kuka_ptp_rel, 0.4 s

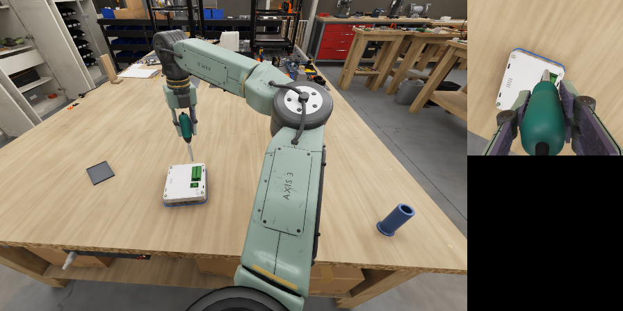R joints 23 114 -87 77 -67 97 27, 766 187 212, 0 3 -100, 49 -87 -2, 33. Torso joints 588. Base. Camera 240 4 565, 75 3 -66, 5 -100 0

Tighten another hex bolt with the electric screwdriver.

PTP_REL {A1 -9.47, A2 -0.24, A3 -2.17, A4 -4.34, A5 -0.45, A6 -0.36, A7 4.56}
GRIP(0.0)
